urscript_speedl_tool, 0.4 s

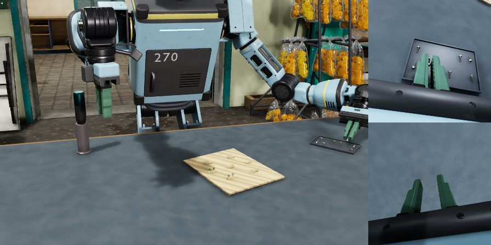R -193 275 888, 0 100 -1, 50 -1 -87, 26. L 574 476 1247, -52 51 -69, -79 2 61, 6. Base. Camera 513, 0 32 95, 100 0 0

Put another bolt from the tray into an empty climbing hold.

speedl(in_tool([0.000, 0.000, 0.000, 0.00, 0.00, 0.00]), a=5) # right
rq_move(194) # right
speedl(in_tool([0.103, 0.053, 0.093, 0.07, -0.30, 0.70]), a=5) # left
rq_move(242) # left
set_base([0.000, 0.000, 0.000])
